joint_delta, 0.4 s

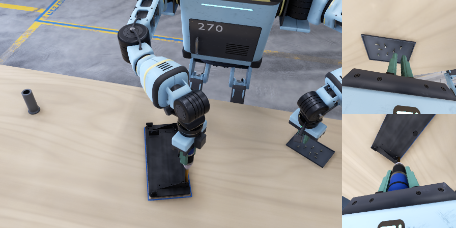R joints 107 5 -87 56 -96 89 -18, 606 -33 168, 1 0 -100, -93 36 -1, 35. L joints 117 60 -127 118 81 -74 -158, 347 347 50, -21 15 -96, -59 -80 0, 12. Torso joints 441. Base. Camera 1185 43 959, -67 -15 -72, -23 97 1

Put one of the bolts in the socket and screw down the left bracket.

R499500500504499499503490 B500500500
